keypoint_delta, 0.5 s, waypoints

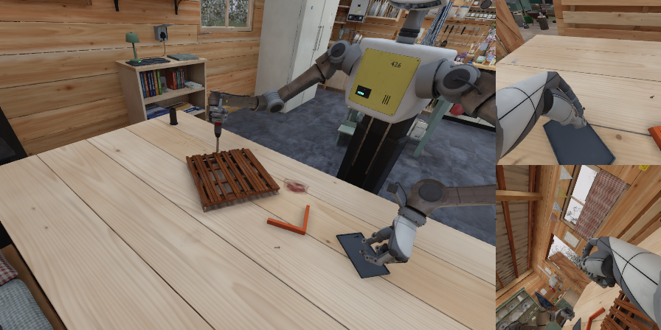R -30 354 852, 79 -18 -58, -61 -30 -74, 0, tips 25 83 119, 25 83 98, 6 39 69, -12 34 65. L 386 546 384, -49 85 20, 16 -13 98, 0, tips 19 -45 122, 20 -56 123, 7 -48 69, -11 -46 62. Base. Camera 605, 5 57 82, 100 -9 0

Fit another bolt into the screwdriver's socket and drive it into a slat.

R522457450499486504493486496t503513490i500494498m500502498r500503496 L501496499478483510478485510t498495498i500503498m500500501r500501501 B500500500
